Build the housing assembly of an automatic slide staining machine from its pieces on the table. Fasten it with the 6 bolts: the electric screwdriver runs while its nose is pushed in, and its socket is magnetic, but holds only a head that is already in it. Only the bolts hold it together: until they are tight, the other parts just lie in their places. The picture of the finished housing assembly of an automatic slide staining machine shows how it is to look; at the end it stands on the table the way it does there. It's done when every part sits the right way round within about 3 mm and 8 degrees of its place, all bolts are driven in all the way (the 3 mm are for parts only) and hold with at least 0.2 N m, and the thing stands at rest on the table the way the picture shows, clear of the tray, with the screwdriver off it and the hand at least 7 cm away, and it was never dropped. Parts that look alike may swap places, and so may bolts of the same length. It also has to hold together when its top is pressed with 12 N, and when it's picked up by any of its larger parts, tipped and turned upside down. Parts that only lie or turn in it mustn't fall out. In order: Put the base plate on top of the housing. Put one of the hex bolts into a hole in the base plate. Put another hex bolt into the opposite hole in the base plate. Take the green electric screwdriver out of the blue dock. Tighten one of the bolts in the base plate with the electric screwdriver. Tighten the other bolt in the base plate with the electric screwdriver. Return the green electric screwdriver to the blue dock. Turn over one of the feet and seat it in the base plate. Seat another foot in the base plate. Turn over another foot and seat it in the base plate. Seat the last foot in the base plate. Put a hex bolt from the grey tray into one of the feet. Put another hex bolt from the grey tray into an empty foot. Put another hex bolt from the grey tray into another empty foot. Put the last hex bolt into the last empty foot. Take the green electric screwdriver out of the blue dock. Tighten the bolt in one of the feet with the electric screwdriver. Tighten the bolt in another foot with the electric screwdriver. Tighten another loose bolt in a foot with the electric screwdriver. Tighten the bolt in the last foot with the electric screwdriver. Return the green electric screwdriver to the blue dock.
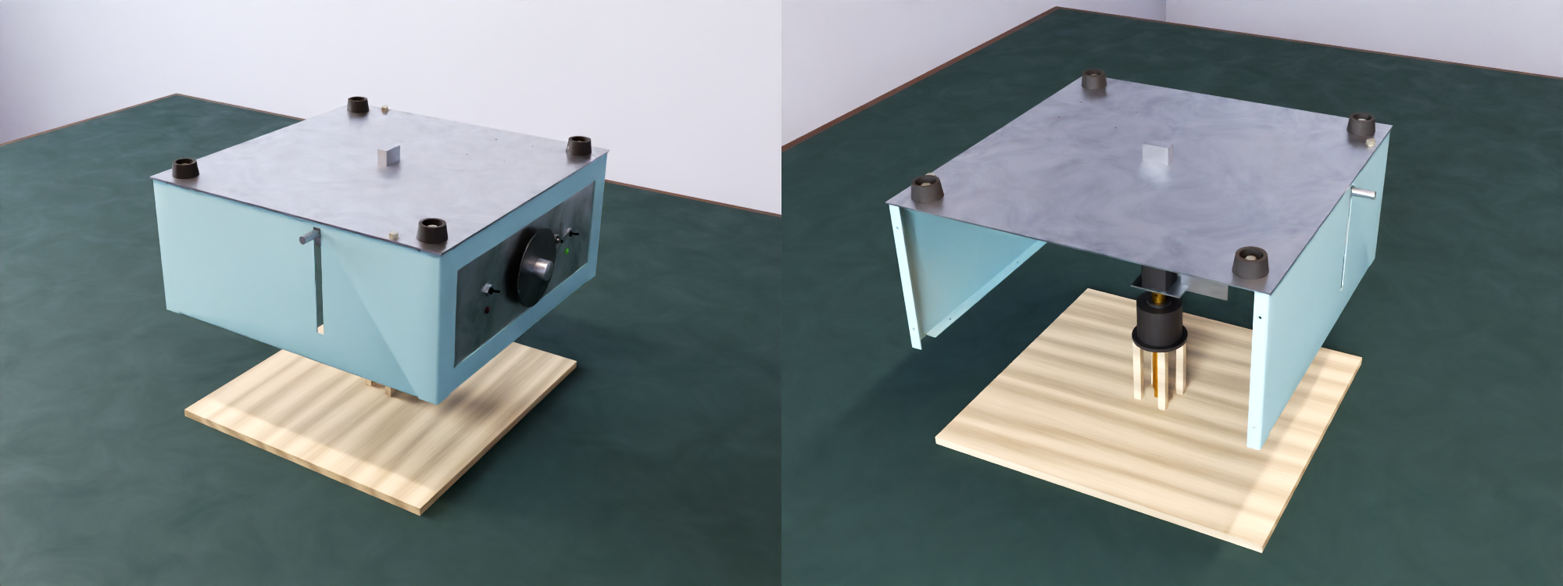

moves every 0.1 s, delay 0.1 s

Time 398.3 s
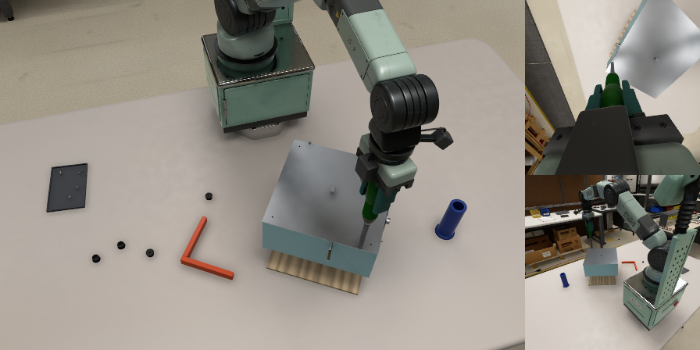C552 R552683380500600500461500592034e526617458

hold
hold
hold
R500504500
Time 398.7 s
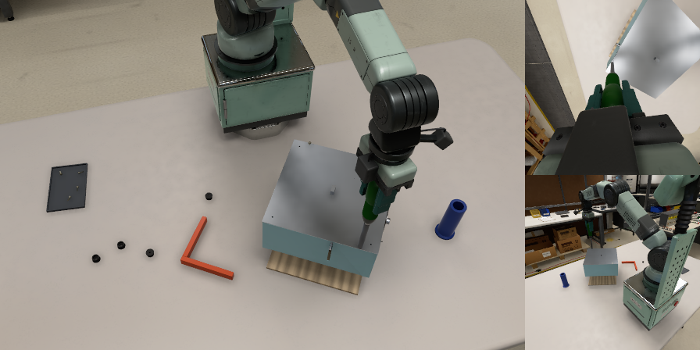C552 R552683380500600500461500592034e526617458

hold
hold
R500504500
hold
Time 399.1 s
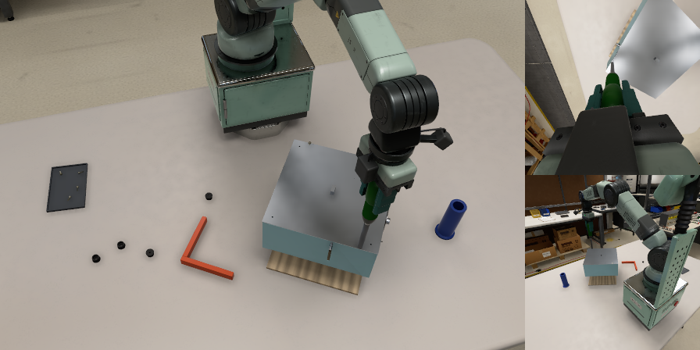C552 R552683380500600500461500592034e526618458

hold
R500504500
hold
hold
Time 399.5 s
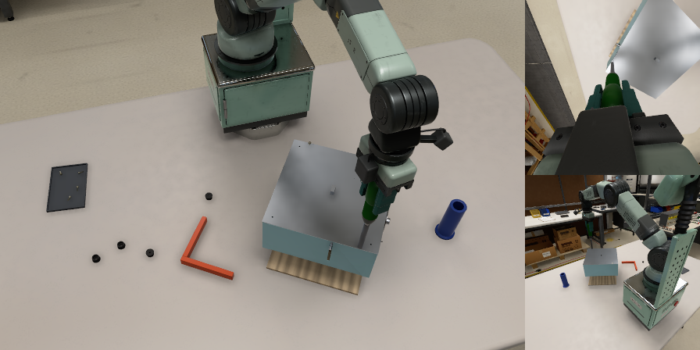C552 R552683380500600500461500592034e526618458

hold
R500504500
hold
R500505500
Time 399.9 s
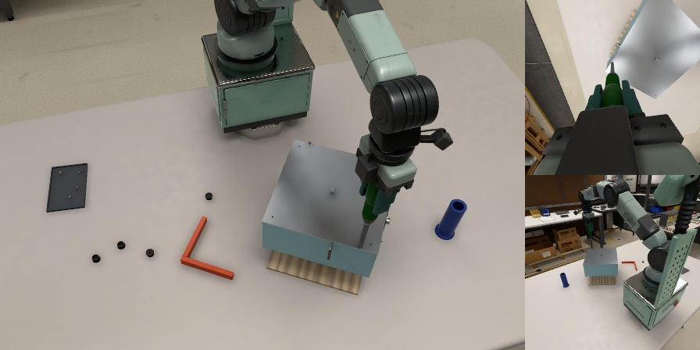C552 R552683380500600500461500592034e526618458

hold
R500504500
R500502500
R500501500
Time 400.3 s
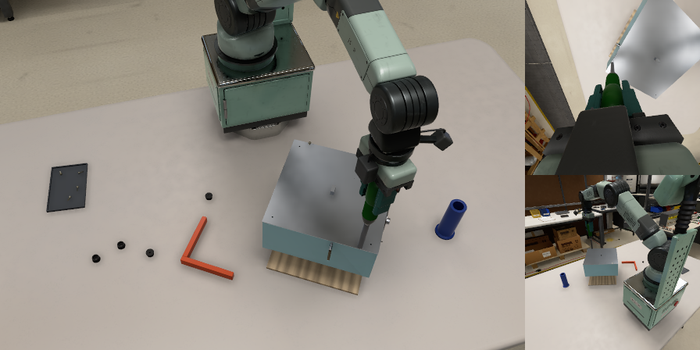C552 R552683380500600500461500592034e526618458

R500500500
R500500500
hold
hold
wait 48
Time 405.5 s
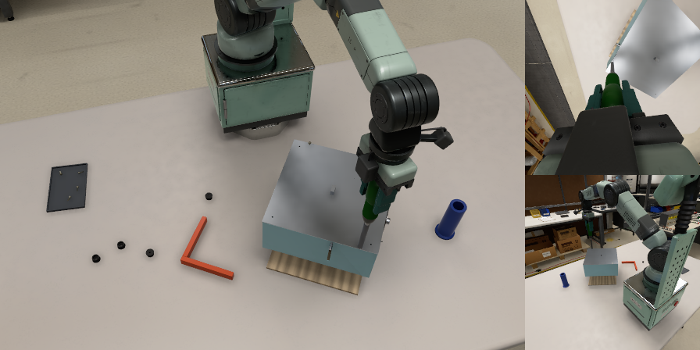C552 R552683380500600500461500592034e526617458

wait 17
R500501500
R500500500
R500498500
R499494500
R499487503
R498480508
R495478518
R491478528
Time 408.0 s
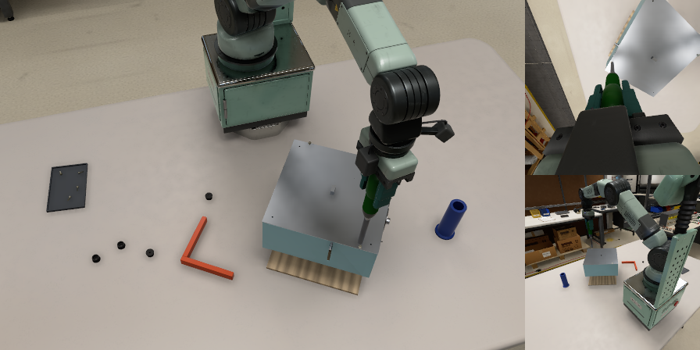C552 R552678382500600500461500592034e525615459

R489481540
R487486550
R485491555
R485495556
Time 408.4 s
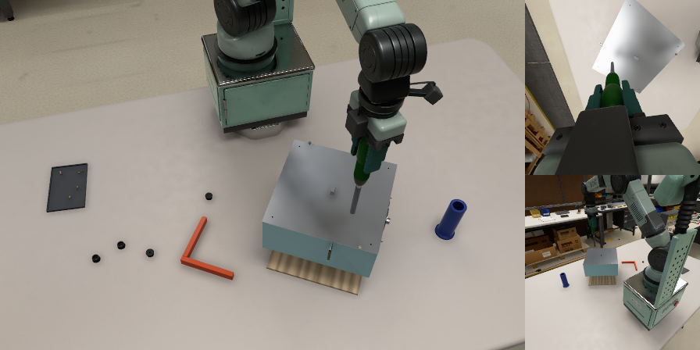C552 R547671397500600499461501592034e521602474

R485498557
R485500558
R485502557
R486505555
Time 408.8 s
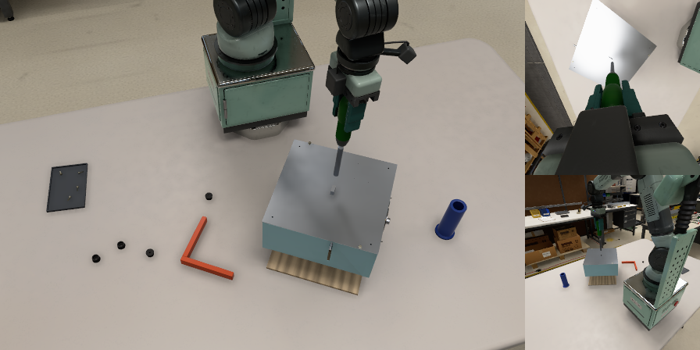C552 R541671420500600499461501592034e511590494

R488510548
R490513541
R493512528
R496509517
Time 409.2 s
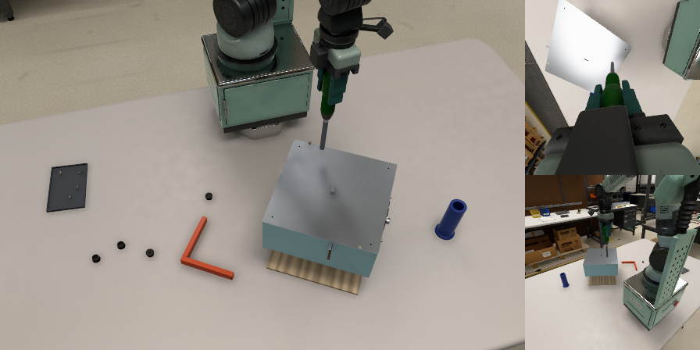C552 R536675441500600499461501592034e500586508

R498505508
hold
hold
R500499500
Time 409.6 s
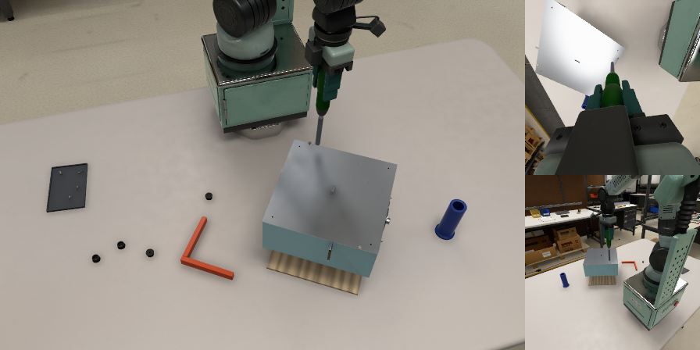C552 R535678445500600500461500592034e498585510

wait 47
R501500502499500501500
R501501506498500502500
R502501510497500504500
R503501512496500506500
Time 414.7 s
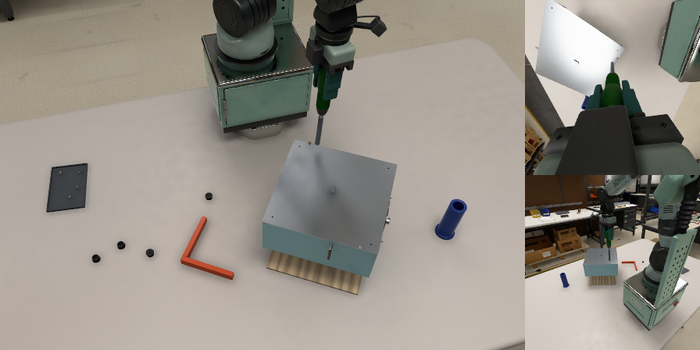C552 R535678446498600498461501592034e498585511

R504501513495500507500
R504502513495500507500
R503503511496500505500
R501504507497500503500
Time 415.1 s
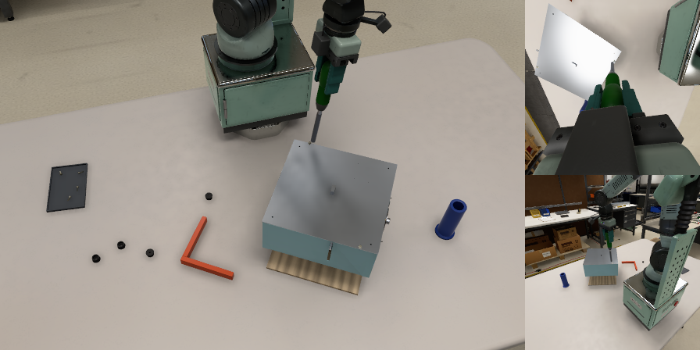C552 R536679451489599492461503592034e497585514

R500504504499500502500
R499503502
R500502501
R499502500
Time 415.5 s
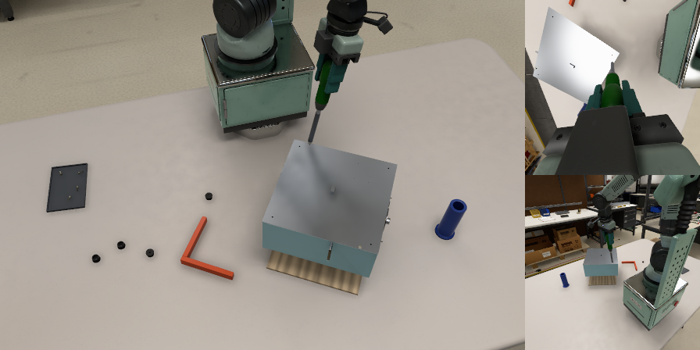C552 R536681453485598490461504592034e497585514

R500503500
R500503499
R500503500
R499504500
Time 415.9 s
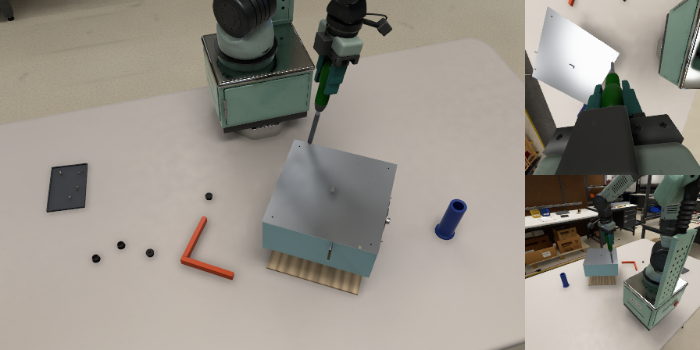C552 R536682453485598490461504592034e497585514

hold
R500504500
hold
hold
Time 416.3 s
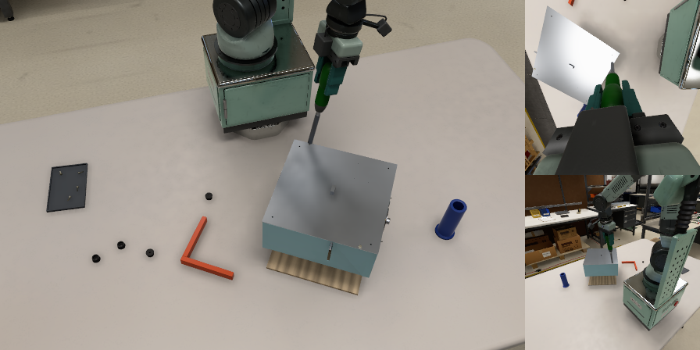C552 R536682453486598489461504592034e497585513

hold
hold
R500501501
R500500501
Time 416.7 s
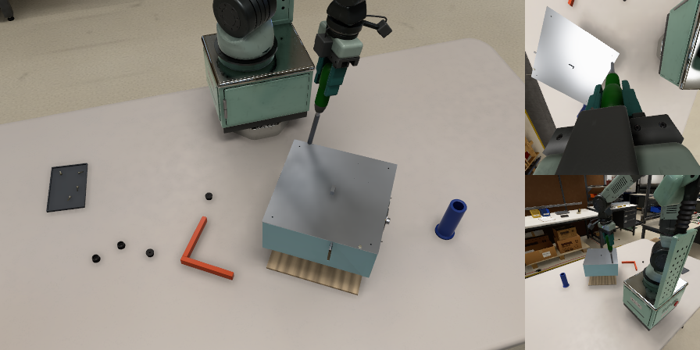C552 R536682453485598489461504592034e498585513

R499499501
R499499500
R499498500500500500500
R499498500500500499500
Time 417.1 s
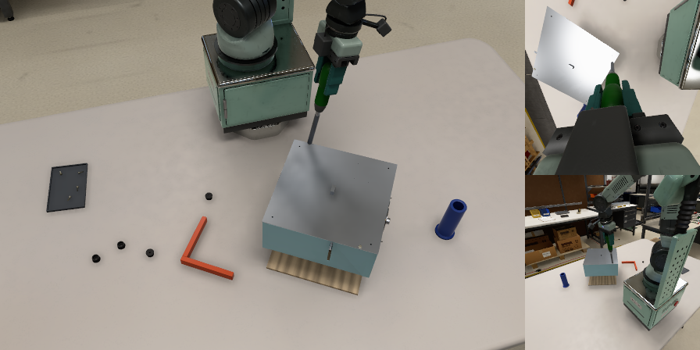C552 R536682454486598489461504592034e497585514

R494499503498500496500
R488500504497499492500
R481499502498499488500
R478499498501499486500
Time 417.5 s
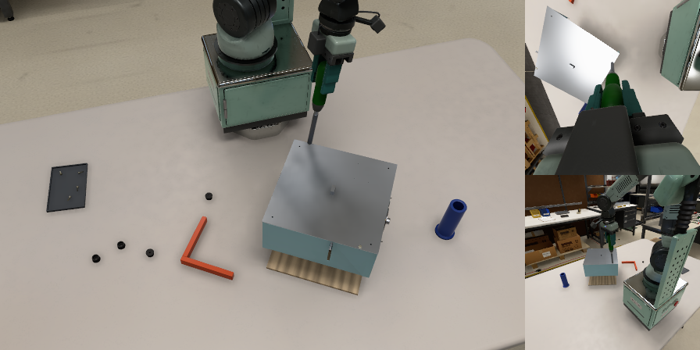C552 R534682454492599487460509591034e492585517

R478500491506500487500
R484499485510499491500
R493499481513499496500
R501500480513499501500
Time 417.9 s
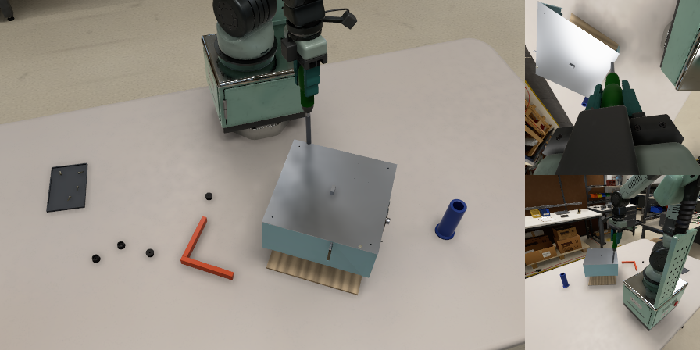C552 R526682451511599495461509592034e488585519

R509500483512500507500
R516500487509500511500
R520500497502499514500
R518499505496499513500
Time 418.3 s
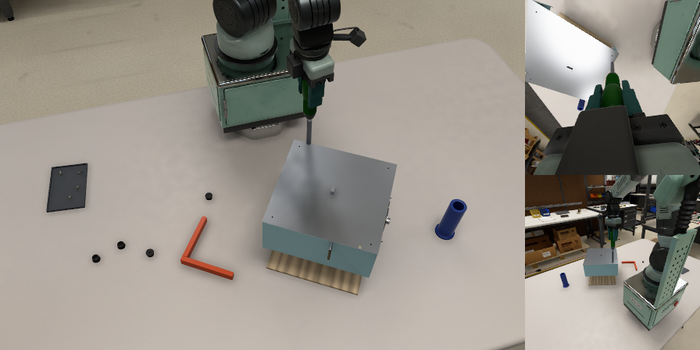C552 R529682444503599511461491592034e501586506

R512499513491499508500
R504499515489499503500
R496499513491500498500
R490499509494500494500
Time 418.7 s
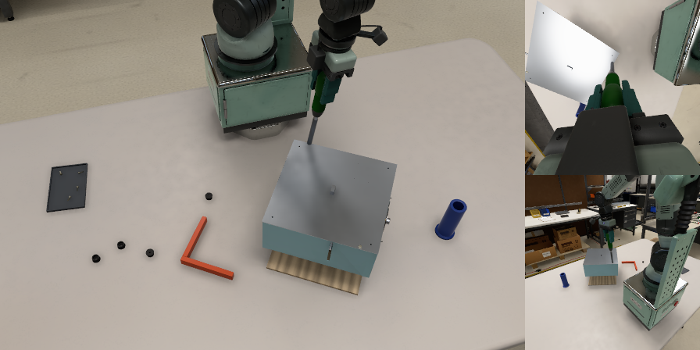C552 R534682448491600501461495592034e501586509

R489499501500500493500
R492500495503500495500
hold
R498500498501500500500
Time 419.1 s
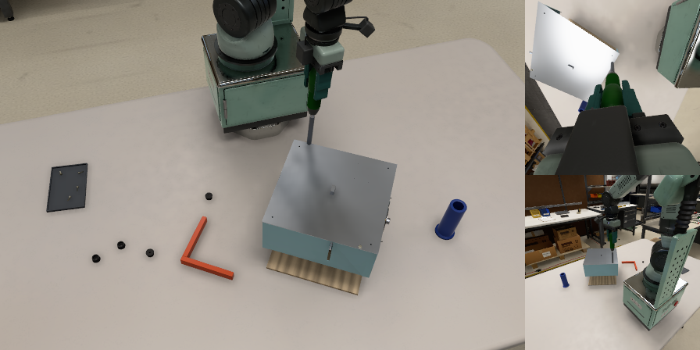C552 R530681450499600499461501592034e495585513

hold
hold
hold
hold
